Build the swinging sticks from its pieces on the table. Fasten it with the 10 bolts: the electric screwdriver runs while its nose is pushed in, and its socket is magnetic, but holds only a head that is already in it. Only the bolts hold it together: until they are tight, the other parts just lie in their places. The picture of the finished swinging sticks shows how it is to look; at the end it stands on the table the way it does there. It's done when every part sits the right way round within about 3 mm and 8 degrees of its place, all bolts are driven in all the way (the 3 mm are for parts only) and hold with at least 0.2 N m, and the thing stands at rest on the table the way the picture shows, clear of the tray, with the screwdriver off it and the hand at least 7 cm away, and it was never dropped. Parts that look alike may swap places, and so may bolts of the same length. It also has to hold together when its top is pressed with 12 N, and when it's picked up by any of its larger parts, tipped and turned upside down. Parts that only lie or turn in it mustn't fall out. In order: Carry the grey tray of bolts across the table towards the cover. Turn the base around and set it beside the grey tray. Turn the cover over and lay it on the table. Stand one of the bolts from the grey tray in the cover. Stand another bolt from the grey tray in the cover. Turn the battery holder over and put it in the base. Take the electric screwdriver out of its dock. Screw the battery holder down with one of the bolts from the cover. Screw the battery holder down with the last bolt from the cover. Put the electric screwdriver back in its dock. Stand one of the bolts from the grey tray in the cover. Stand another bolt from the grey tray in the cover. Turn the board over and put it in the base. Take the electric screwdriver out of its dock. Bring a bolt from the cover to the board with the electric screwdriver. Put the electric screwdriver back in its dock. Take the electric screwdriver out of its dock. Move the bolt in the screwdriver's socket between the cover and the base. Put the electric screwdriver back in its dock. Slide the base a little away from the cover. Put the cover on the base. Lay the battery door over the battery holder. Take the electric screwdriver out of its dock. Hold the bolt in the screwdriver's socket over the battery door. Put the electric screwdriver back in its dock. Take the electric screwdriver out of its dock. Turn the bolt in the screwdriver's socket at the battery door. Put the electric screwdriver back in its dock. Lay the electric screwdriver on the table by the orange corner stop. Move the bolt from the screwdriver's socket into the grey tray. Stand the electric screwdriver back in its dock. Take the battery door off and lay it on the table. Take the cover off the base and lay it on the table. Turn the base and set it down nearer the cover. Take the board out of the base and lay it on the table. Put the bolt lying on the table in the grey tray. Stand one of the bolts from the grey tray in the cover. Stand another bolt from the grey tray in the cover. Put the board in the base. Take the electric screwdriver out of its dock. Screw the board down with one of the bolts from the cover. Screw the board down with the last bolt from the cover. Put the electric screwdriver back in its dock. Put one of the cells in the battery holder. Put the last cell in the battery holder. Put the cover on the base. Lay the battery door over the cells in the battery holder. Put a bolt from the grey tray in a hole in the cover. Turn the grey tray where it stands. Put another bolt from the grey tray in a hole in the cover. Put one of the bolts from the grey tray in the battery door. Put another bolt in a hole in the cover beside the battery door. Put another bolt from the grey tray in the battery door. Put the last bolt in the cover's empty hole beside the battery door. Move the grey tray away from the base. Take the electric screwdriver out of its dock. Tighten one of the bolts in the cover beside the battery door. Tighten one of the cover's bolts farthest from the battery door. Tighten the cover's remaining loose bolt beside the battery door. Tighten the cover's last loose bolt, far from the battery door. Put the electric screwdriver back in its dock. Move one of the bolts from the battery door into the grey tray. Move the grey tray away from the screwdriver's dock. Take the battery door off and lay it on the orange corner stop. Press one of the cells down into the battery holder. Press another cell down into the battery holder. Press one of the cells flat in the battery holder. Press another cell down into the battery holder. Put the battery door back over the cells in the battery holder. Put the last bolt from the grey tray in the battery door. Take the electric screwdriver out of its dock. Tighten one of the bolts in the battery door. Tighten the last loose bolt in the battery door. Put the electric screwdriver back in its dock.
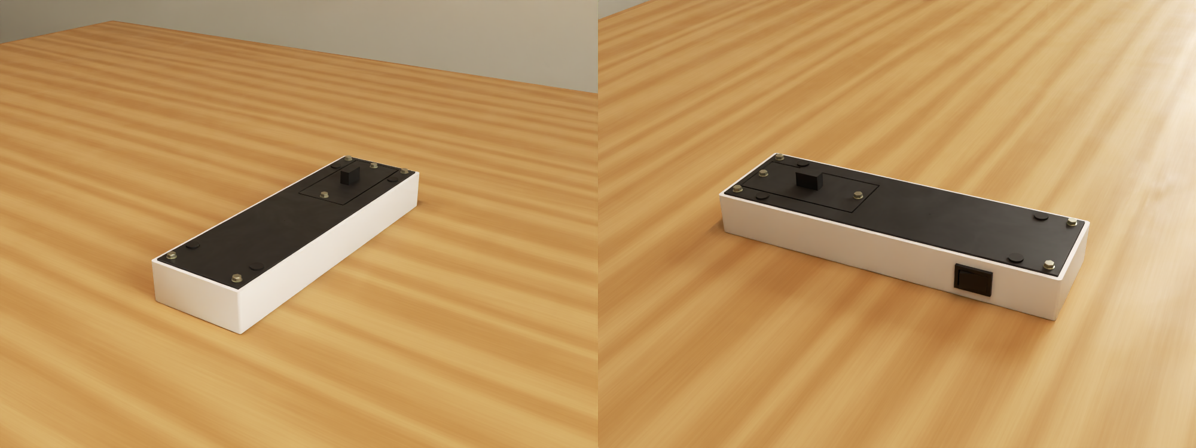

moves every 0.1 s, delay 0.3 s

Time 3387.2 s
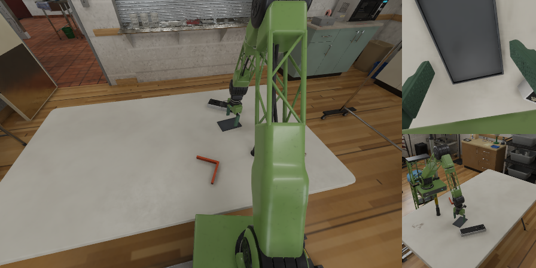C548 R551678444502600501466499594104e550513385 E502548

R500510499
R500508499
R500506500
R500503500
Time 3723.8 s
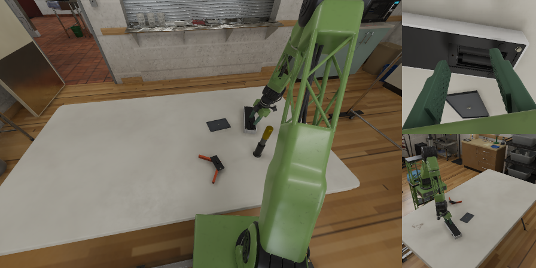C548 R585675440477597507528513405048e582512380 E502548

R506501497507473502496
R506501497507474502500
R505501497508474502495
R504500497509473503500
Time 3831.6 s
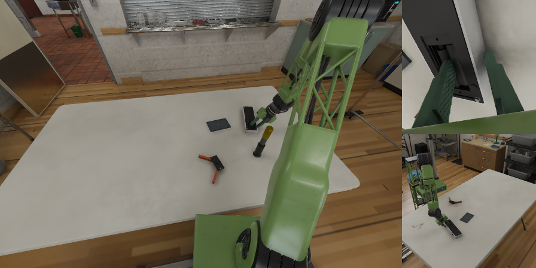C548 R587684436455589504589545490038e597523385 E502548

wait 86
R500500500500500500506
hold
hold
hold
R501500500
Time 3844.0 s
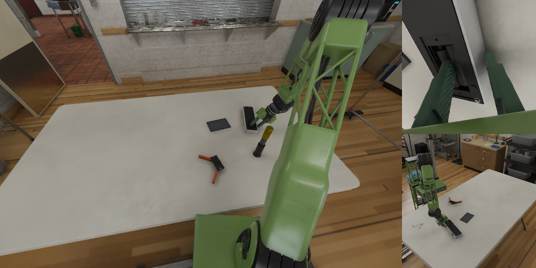C548 R587684436455589504589545490039e598523385 E502548

hold
hold
hold
hold
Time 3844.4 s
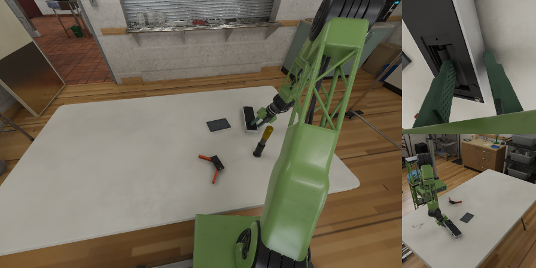C548 R587684436455589504589545490037e598523385 E502548

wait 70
R500500500
R501498500
R502496500500500500506
R503492500
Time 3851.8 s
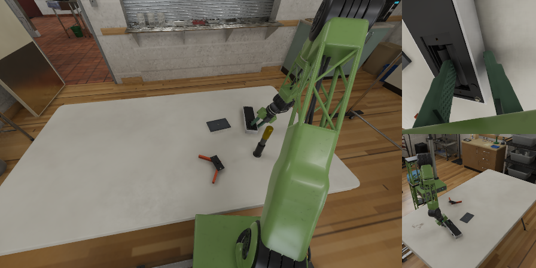C548 R587684436455589504589545490037e598523385 E502548

R505488500
R506482500501498499500
R506479500502495497500
R502485500505487495500
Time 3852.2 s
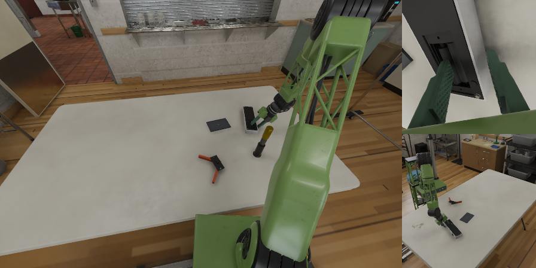C548 R588682435455589504589545490043e598522383 E502548

R497494500508480493500
R495499501510476491500
R496499499510475491500
R496501499508475491500
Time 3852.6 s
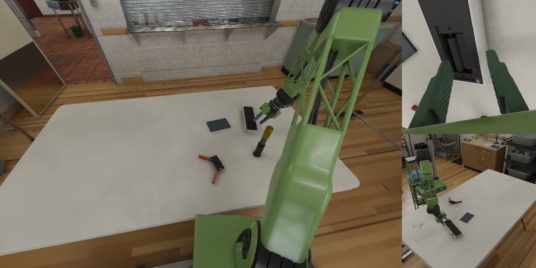C548 R590674435458591504591542501043e596516379 E502548

R496502500507475491500
R495501501506474491500
R495501500506474491500
R495501500505474491500
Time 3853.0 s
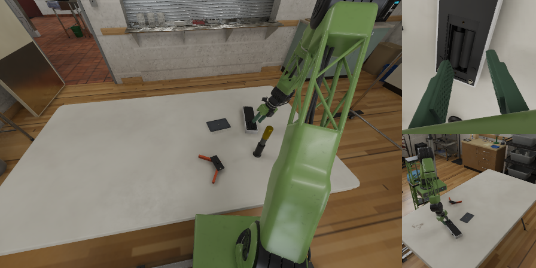C548 R588674435470595503587526541043e589513378 E502548

R496500499504474491500
R495501500503474491500
R495501500503473491500
R495501500502473491500
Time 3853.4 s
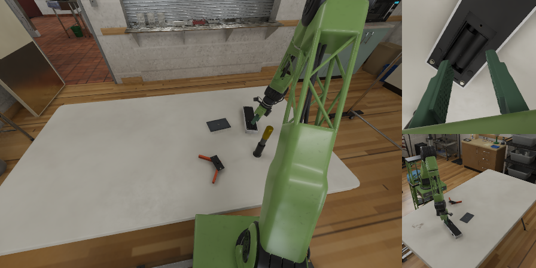C548 R586675435482598503566510574043e583511379 E502548

R496500500501474492500
R496500500500474492500
R496501500499474491500
R495500500498473491500
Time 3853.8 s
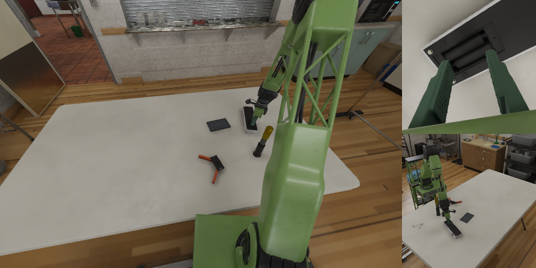C548 R584675435495600502531499595043e576510379 E502548

R495499500497473492500
R496499500497474492500
R495500500496474492500
R495500499495474492500
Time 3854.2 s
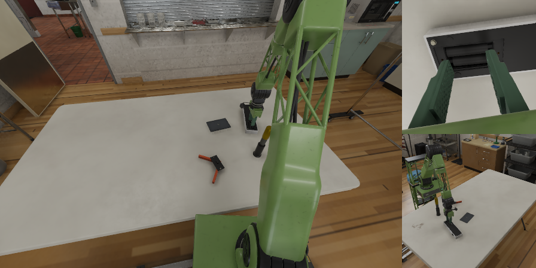C548 R582675435507600501490499599043e569510380 E502548

R495500500494474492500
R496500500493474492500
R496501500492474492500
R496500499492474493500
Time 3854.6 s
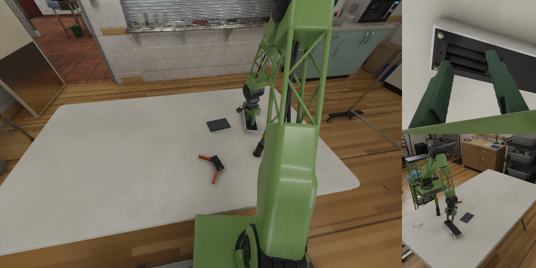C548 R580675434519598501451509587043e562510381 E502548

R495499499491474493500
R495499500490475493500
R495499501490476493500
R496499501491479493500
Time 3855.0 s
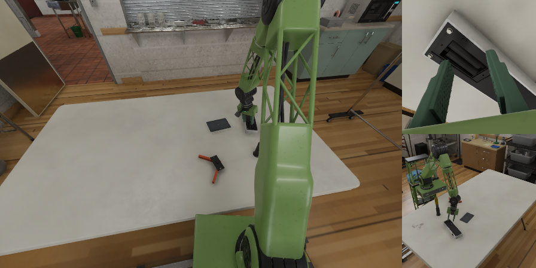C548 R579675434530595500423525559043e556511383 E502548

R497501501492482494500
R499504500494488496500
R501506499496493498500
R503509499
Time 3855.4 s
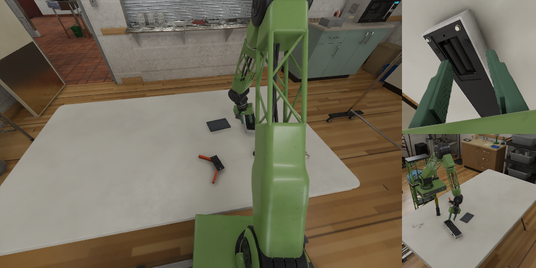C548 R577674435541591499411540523043e550513385 E502548

R504512499499499500500
R505513499
R504512499
R502508500
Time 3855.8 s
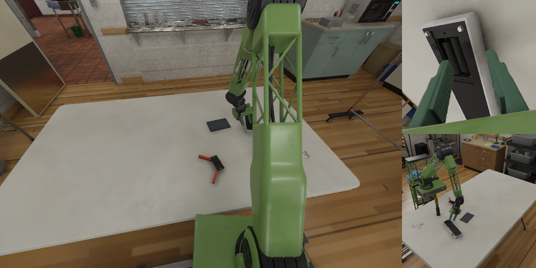C548 R577677434544590498411544508043e548515387 E502548

R501504500
hold
hold
hold
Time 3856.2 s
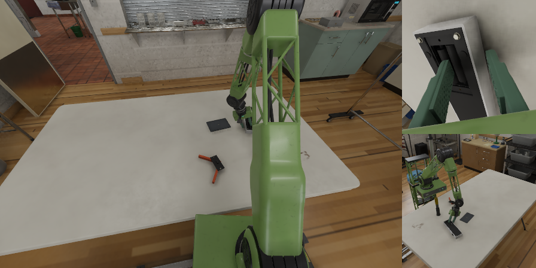C548 R579682434544590498411544507043e549519390 E502548

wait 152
R501501501
R502502502
R503502502
R502501501
R502500501
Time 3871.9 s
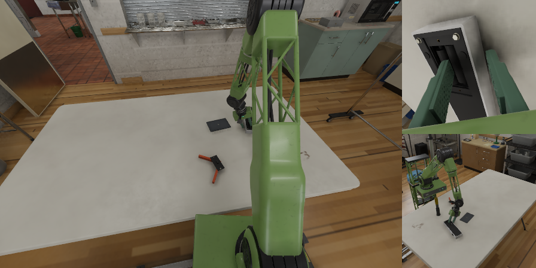C548 R579683434544590498411544508043e549519391 E502548

hold
hold
hold
hold
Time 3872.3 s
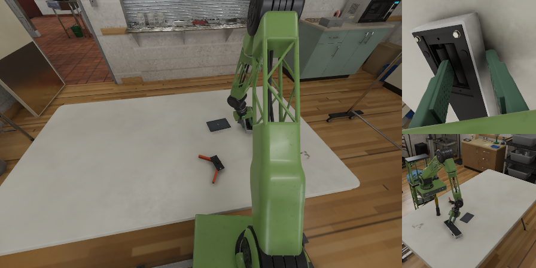C548 R580683435544590498411544508043e550520391 E502548

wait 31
R500501500
hold
R501502500
hold
R501502500
R501501499
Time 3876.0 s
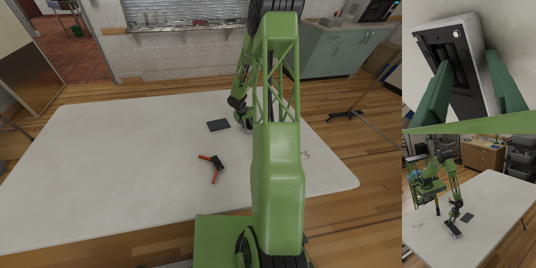C548 R580683435544590498411544508043e550520392 E502548

hold
R501500500
hold
hold
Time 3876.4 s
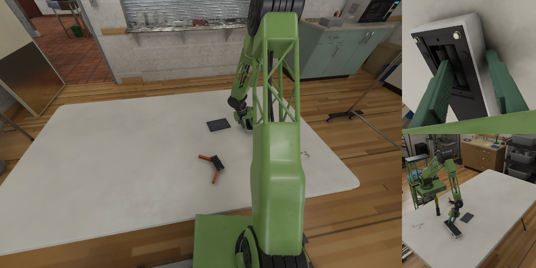C548 R580684435544590498411544508043e551521392 E502548

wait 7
R500500500500500500494
hold
hold
hold
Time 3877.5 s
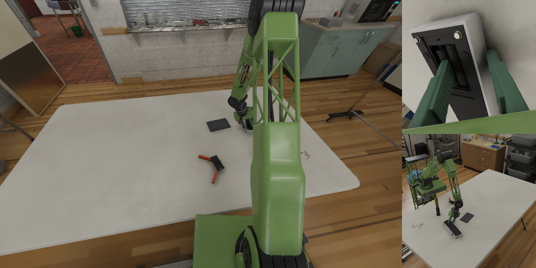C548 R581684435544590498411544508043e551521392 E502548

hold
hold
hold
hold
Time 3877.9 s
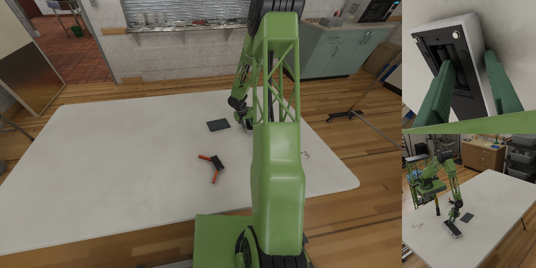C548 R580684435544590498411544507038e551520392 E502548

hold
hold
hold
hold
R500500500
hold
hold
hold
R499500501
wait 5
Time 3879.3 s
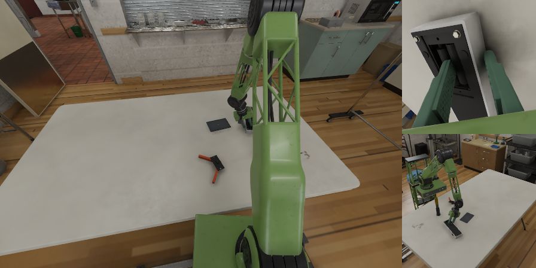C548 R580684435544590498411544508038e550520392 E502548

hold
hold
hold
hold
hold
hold
hold
hold
hold
hold
hold
hold
hold
hold
hold
hold
hold
hold
hold
hold
hold
hold
hold
hold
hold
hold
hold
hold
hold
hold
hold
hold
hold
hold
hold
hold
hold
hold
R500500500
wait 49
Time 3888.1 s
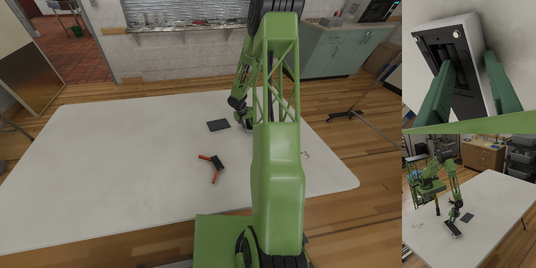C548 R580684435544590498411544508038e550520392 E502548

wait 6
R500500500500500500505
hold
R499499500
hold
hold
hold
R501501500
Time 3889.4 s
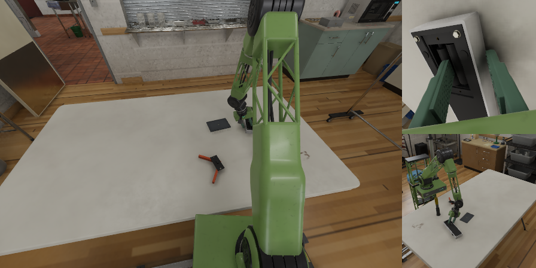C548 R580684435544590498411544508043e550520392 E502548

hold
R501501500
R501501500
R501502500
R501501500
hold
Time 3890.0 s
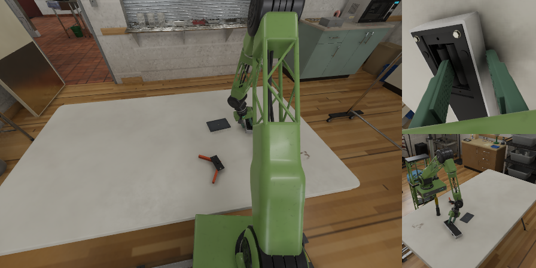C548 R580684435544590498411544508043e551520392 E502548

hold
hold
hold
hold
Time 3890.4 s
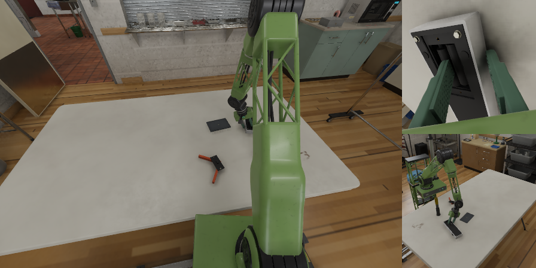C548 R581684435544590498411544508043e551521392 E502548

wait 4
R500500500500500500494
hold
hold
hold
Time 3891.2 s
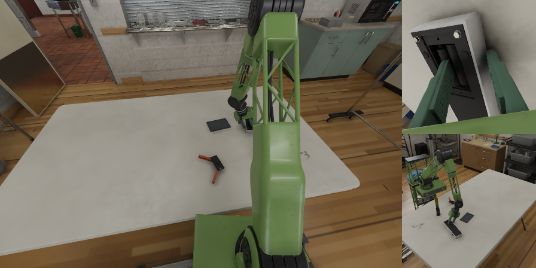C548 R581684435544590498411544508043e551521392 E502548

hold
hold
hold
hold
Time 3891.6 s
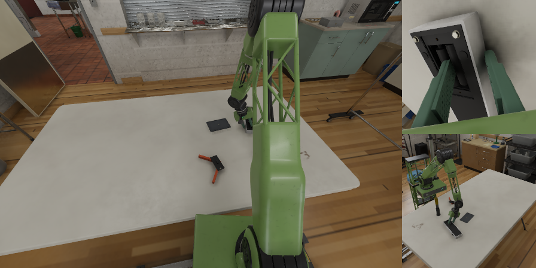C548 R581684435544590498411544508039e551521392 E502548

hold
hold
hold
hold
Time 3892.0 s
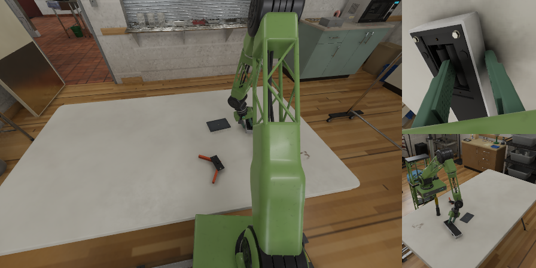C548 R581684435544590498411544507039e551521392 E502548

hold
R499500500
R499499500
hold
R499499499
R499499499
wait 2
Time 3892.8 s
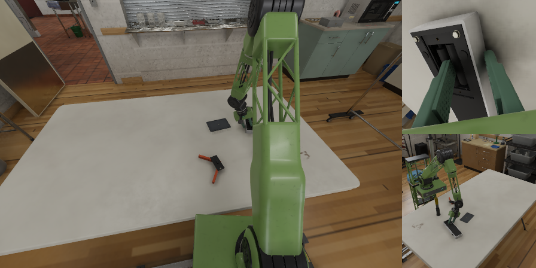C548 R580684435544590498411544508038e551521392 E502548

hold
hold
hold
hold
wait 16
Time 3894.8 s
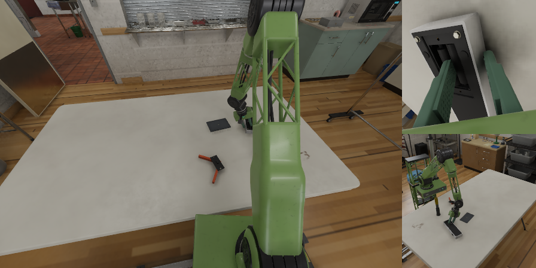C548 R580684435544590498411544508037e550520392 E502548

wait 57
R500500500500500500506
hold
R499500500
hold
R500499500
R500498500
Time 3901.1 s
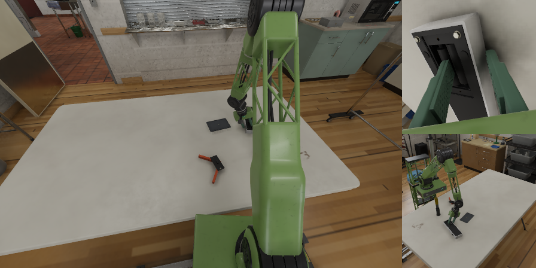C548 R580684435544590498411544508043e550520392 E502548

R499497501
R498497501
hold
hold
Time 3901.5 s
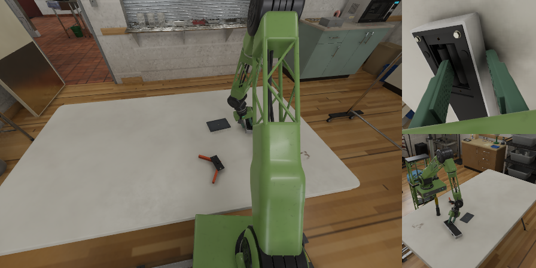C548 R580683435544590498411544508043e550520391 E502548

hold
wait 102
R498495500
R494484500
R491477500502502501500
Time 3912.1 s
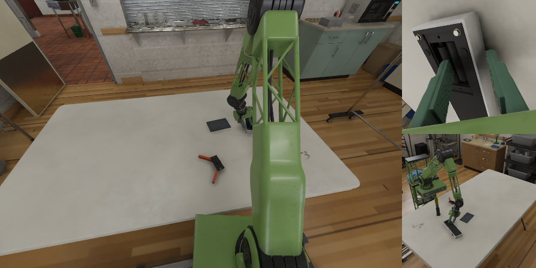C548 R580682435544590498411544508043e550519391 E502548

R492479500504508502500
R495485501506514504500
R497492501508520506500
R498497502510524507500
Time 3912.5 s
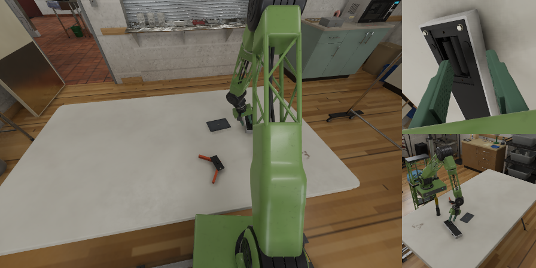C548 R577676435544590499411544509043e548515387 E502548

R498499502510525507500
R498499501509525507500
R498499501508525508500
R497500502507525508500
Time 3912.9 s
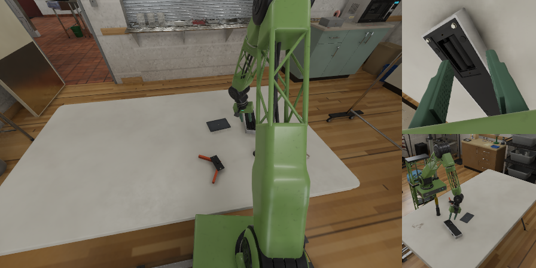C548 R575672436536593498415534540043e551511383 E502548

R497499502506525507500
R497499501505525507500
R498499500505526508500
R498499501504526508500
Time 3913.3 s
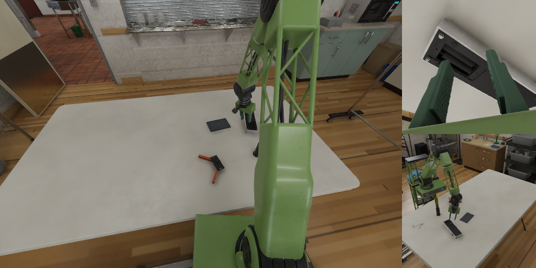C548 R574672436524597499434518573043e555509381 E502548

R498498501503526508500
R497498501502526507500
R497498501501526507500
R497498502500526508500
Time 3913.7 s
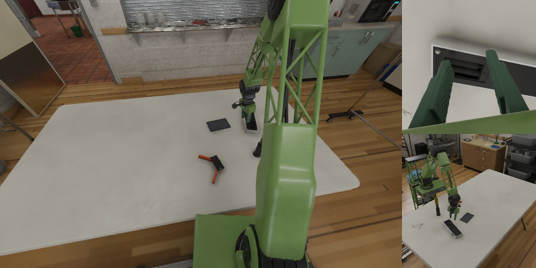C548 R573671437512599498467506594043e560508380 E502548

R498497501500526508500
R497497501499526507500
R497498501498526507500
R498498501497526508500
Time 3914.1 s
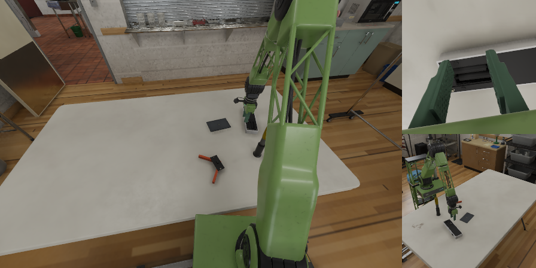C548 R571670437500600498507502600043e564508379 E502548

R497497500497525508500
R496497501496525508500
R497498501495526508500
R498498501494525508500
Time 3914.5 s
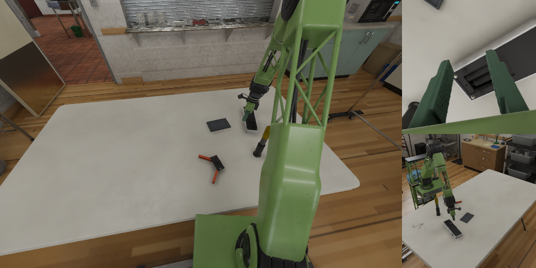C548 R570669438488599497546508589043e569508379 E502548

R498498501493525508500
R498498501492525508500
R498498501491524508500
R498497501491523507500
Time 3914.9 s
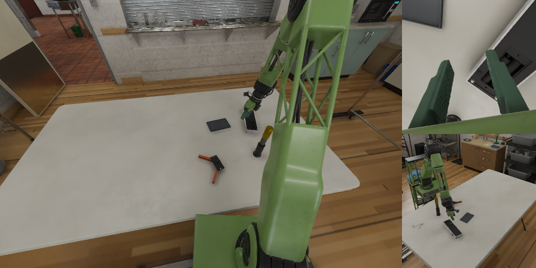C548 R568668438475597497574521563043e573509379 E502548

R498497501492521507500
R498497500493518506500
R499499501494513504500
R499500501496508503500
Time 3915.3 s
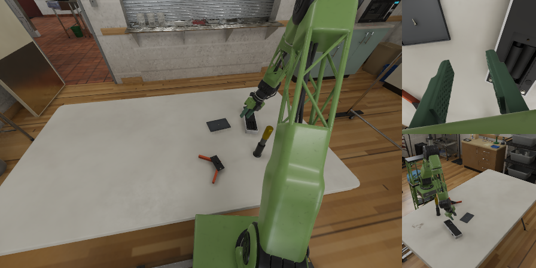C548 R567667439462593497589537528043e577511379 E502548

R500500500
hold
R500499500500500500500
R500500500
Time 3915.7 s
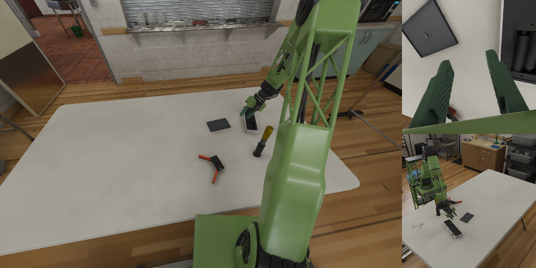C548 R567666439455589497589545506043e580512380 E502548

hold
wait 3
B500500495
B500501481
B500502465
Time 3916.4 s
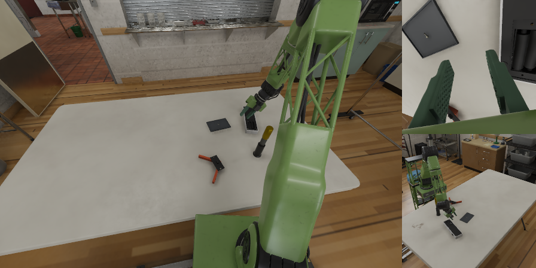C548 R567666439455589497589545505043e580512380 E502548

B499503457
B499502462
B500501478
hold
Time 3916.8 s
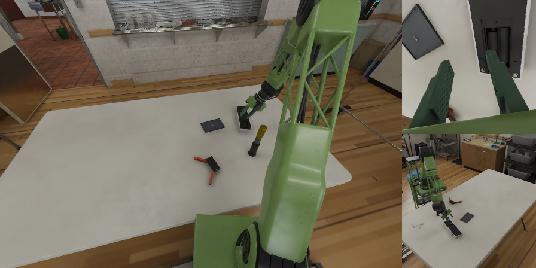C548 R567666439455589497589545505043e578512380 E502548

hold
hold
hold
hold
